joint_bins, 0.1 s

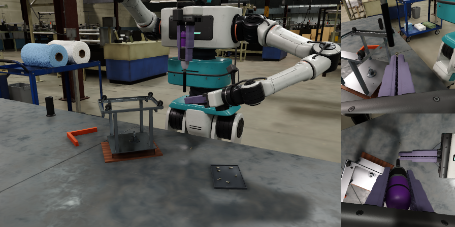R joints 119 -1 -90 87 -61 91 -66, 348 84 357, 1 0 -100, 43 90 0, 33. L joints 53 64 -78 102 -28 61 -101, 345 102 202, -23 -94 -26, -97 24 1, 2. Torso joints 388. Base. Camera 1268 562 459, -83 -48 -29, -50 86 0

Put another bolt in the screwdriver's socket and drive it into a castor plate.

128 128 128 129 128 127 128 45 127 128 128 128 128 128 127 0 128 128 128 128
